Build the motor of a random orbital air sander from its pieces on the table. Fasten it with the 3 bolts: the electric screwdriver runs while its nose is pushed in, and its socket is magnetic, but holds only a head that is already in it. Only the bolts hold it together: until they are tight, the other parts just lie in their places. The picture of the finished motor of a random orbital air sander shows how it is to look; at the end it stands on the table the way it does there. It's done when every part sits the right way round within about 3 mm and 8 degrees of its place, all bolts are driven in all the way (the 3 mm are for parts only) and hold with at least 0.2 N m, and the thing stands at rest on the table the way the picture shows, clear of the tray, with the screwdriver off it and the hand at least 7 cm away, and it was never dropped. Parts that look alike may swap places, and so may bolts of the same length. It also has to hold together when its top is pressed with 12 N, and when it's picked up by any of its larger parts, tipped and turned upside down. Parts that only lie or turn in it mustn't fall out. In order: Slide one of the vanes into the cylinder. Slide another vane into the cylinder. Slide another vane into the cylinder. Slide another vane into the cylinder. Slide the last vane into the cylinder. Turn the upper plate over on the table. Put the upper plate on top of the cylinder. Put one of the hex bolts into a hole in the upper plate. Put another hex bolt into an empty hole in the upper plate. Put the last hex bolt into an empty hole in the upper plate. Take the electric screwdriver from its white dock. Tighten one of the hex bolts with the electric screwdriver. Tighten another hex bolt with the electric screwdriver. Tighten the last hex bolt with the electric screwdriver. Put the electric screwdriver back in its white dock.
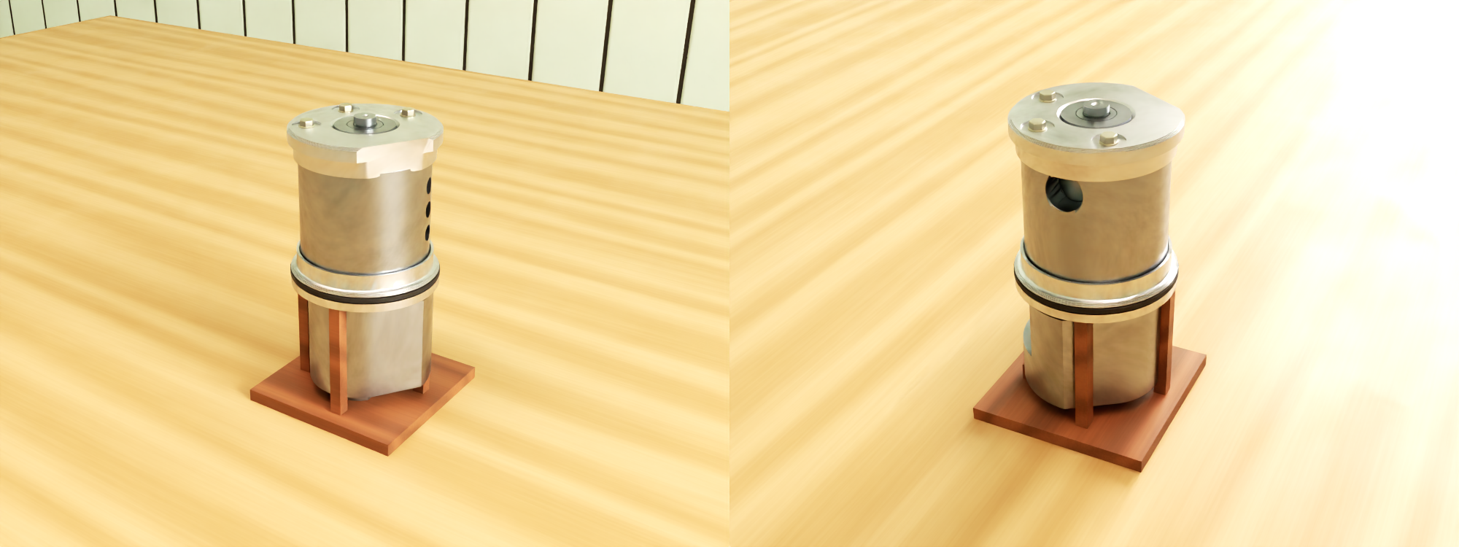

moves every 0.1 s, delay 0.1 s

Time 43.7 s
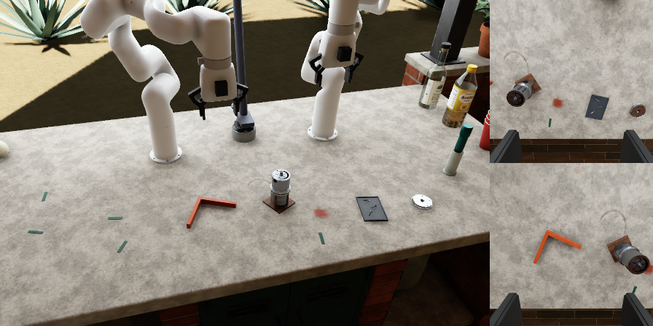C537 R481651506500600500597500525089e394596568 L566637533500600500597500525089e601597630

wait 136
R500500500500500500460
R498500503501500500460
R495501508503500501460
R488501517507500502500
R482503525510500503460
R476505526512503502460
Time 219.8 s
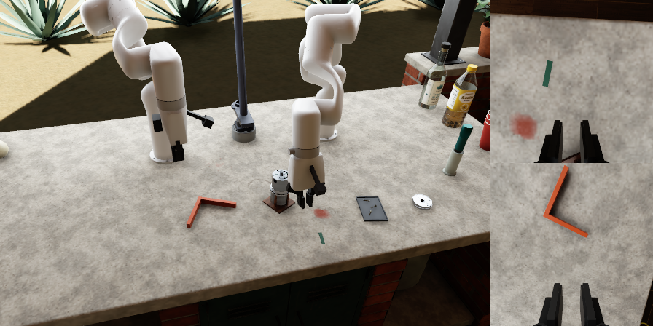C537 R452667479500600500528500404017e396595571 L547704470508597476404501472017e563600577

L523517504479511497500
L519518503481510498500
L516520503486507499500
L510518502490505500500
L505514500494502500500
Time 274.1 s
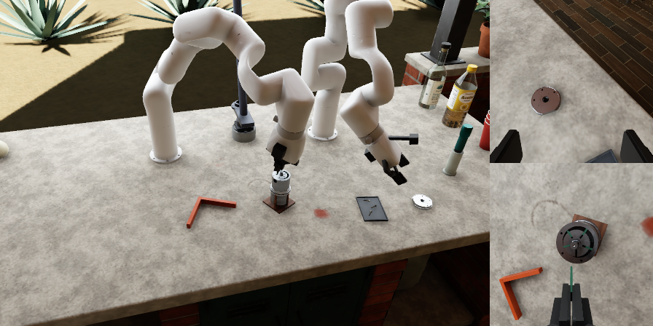C537 R525685489488596523585522453001e467608557 L628699497571567479472500404088e585593589

L523527509499479491500
L519527509500483493500
L513523506500488495500
L508518503500493497500
L503513501500497498500
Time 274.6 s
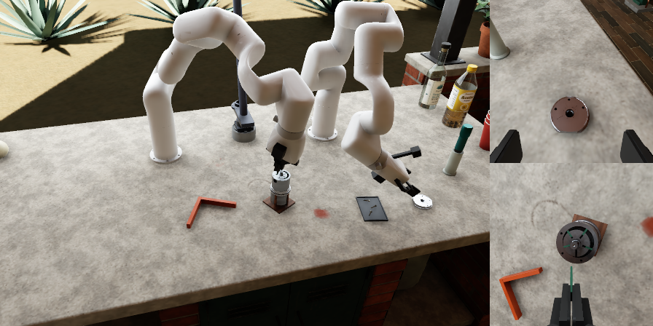C537 R525685489488596523585522453001e467608557 L637712502581558500500500400088e589599575

L502509501
L501505500
L500502499
hold
hold
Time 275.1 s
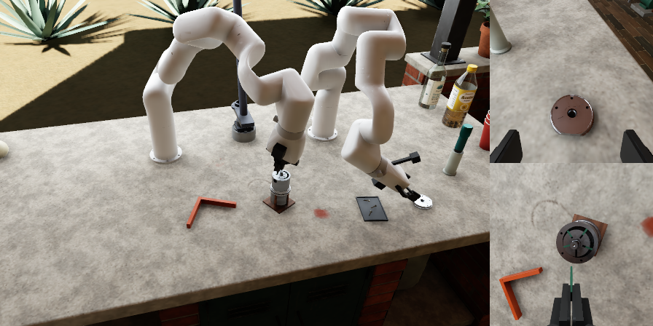C537 R525685489488596523585522453001e467608557 L638716502582557502503500400088e590602571

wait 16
R500501500
R501502502
R501504504
R502504505
R502504504e503501505
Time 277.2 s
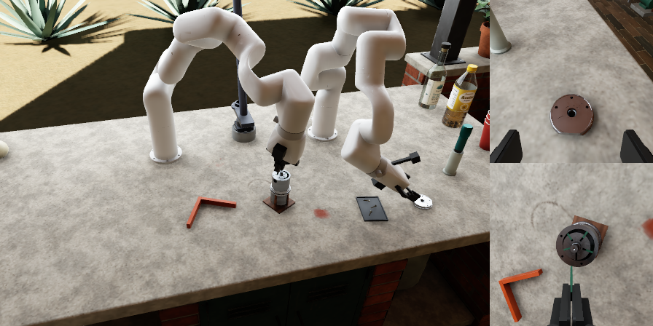C537 R526686490487596523585523453001e467608557 L638716502582557502503500400088e590602571

R502503504499499500500
R502504505
R502504504
R502505504
R502505504
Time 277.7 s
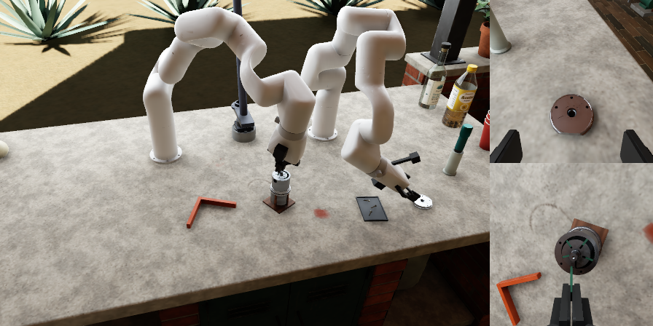C537 R527688492487597522585522453001e468608559 L638716502582557502503500400088e590602571

R501505503
R501504501
R500504499
R500503499
R500503500
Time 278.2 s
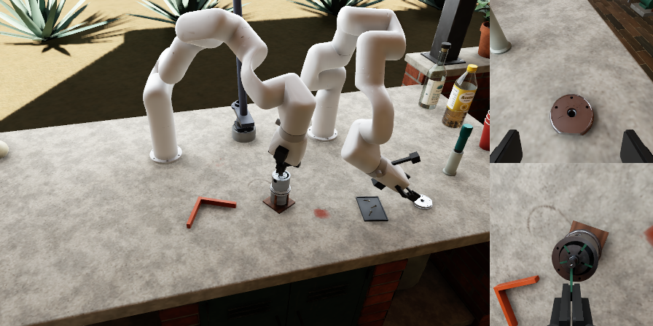C537 R527690493487597522585522453001e468608559 L638716502582557502503500400088e590602571

hold
R500502500
R500502499
R501503499
R502502498
R502502498
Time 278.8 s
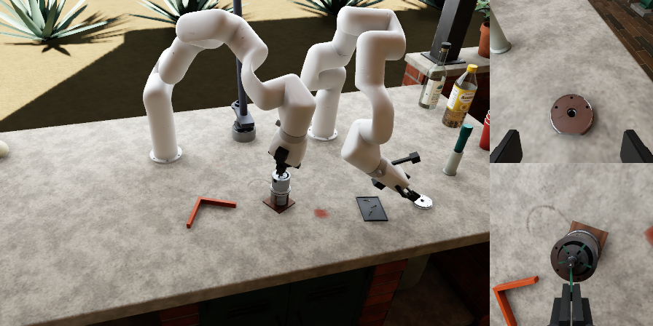C537 R527691493487596523585522453001e469609559 L638716502582557502503500400088e590602571

R500502498499500499500
R499502498498500498500
R498500499497500496500
R498500499496500495500
R497500500495500495500
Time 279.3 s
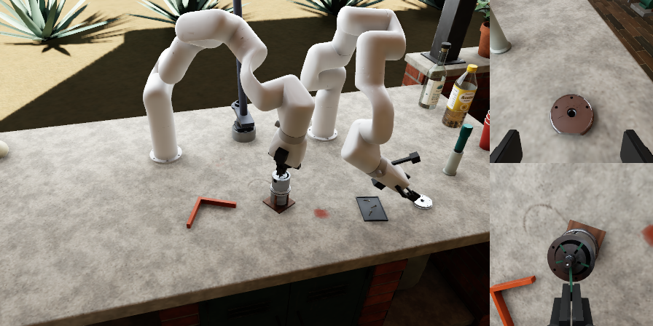C537 R527691492490597521586520453001e468608560 L638716502582557502503500400088e590602571

R498500501494500496500
R498500502492500497500
R498500503492500497500
R498500504492499498500
R498501504492499498500
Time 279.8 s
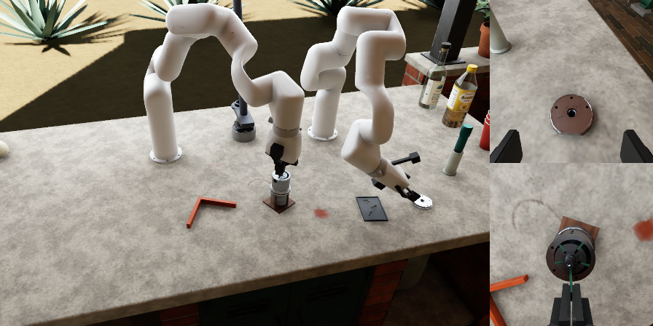C537 R526691494497599510587508452001e460602565 L638716502582557502503500400088e590602571

R499502504493500498500e489494510
R499503504495500498500
R500503503
R500503502
R500503502500500501500
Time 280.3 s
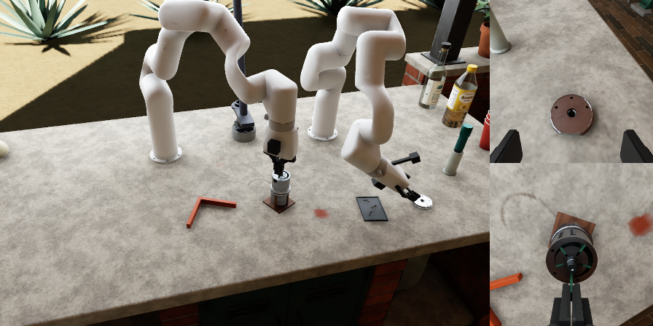C537 R526692495500600500588499452001e454599568 L638716502582557502503500400088e590602571

hold
hold
hold
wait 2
R499503501500500499500
R498506501
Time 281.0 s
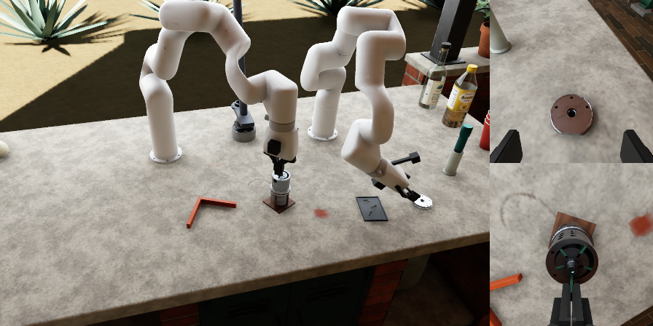C537 R526693495500600499588500452001e455599568 L638716502582557502503500400088e590602571

R498510501500500499500
R498513501
R499513500500500501500
R499511500501500503500
R499507500
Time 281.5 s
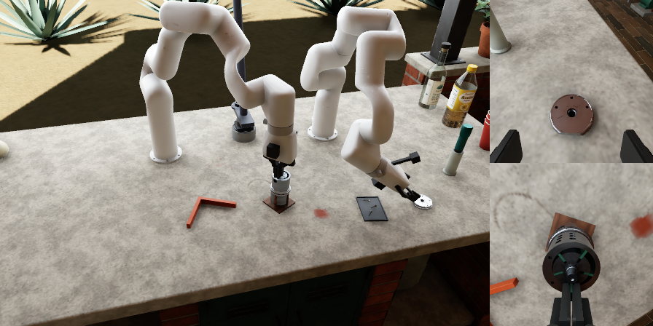C537 R526696495502600499587498451001e455599568 L638716502582557502503500400088e590602571

R499504500501500501514
R499502500501500500511
hold
hold
hold
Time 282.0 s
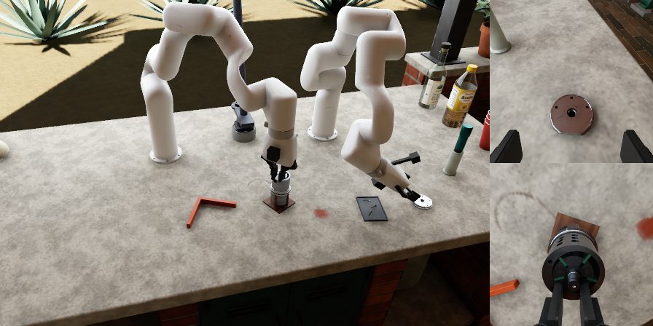C537 R526698495500600500587500451020e457600568 L638716502582557502503500400088e590602571

R500497500
R501493499
R501487499
R500483499
R500481500
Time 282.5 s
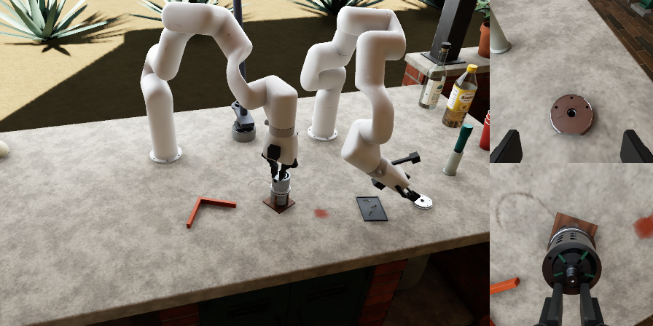C537 R526695495500600500587500451017e455599568 L638716502582557502503500400088e590602571

R501482500
R500487501e497499502
R499492499
R500497500
hold
